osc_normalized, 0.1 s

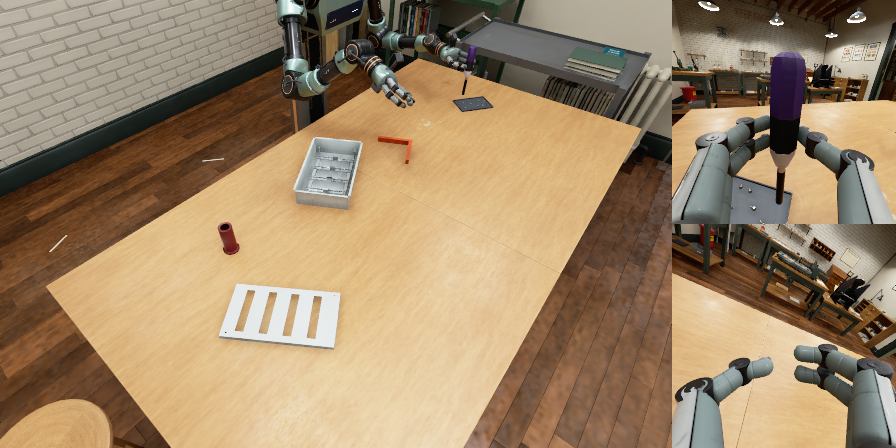R 701 -400 305, 92 -14 -36, 6 -87 49, 20, tips 0 -19 129, 12 18 131, -12 18 131. L 596 224 177, 93 -37 -2, -37 -93 1, 24, tips 0 21 145, 12 -20 146, -12 -20 146. Base. Camera 1208 -1316 877, -45 52 -72, 76 65 -1

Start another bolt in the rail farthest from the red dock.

[0.000, 0.000, 0.000, 0.000, 0.000, 0.000, 0.69, 0.000, 0.000, 0.000, 0.000, 0.000, 0.000, 0.000, 0.000, 0.000, -0.003, 0.006, 0.031, 0.011, 0.001, -0.001, 0.85, 0.000, 0.000, 0.000, 0.000, 0.000, 0.000, 0.000, 0.000, 0.000, 0.000, 0.000, 0.000]
